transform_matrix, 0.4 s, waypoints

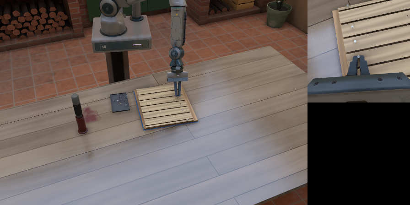R 477 329 42, 49 -2 -87, -4 -100 0, 6. Base. Camera 1711 56 1097, -74 8 -66, 12 99 0
matrix: 0.868 -0.037 0.494 0.477 -0.033 -0.999 -0.018 0.329 0.495 -0.001 -0.869 0.042; gripper: 0.006
base: 0.000 0.000 0.000

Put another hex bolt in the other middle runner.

matrix: 0.869 -0.036 0.494 0.476 -0.031 -0.999 -0.018 0.329 0.495 0.001 -0.869 0.039; gripper: 0.003
base: 0.000 0.000 -0.001
